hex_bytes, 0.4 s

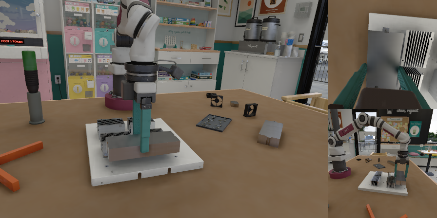R -41 223 467, 0 100 0, -34 0 94, 59. Camera 298, 2 30 95, 100 -5 0

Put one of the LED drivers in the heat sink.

80A80382E800800800626
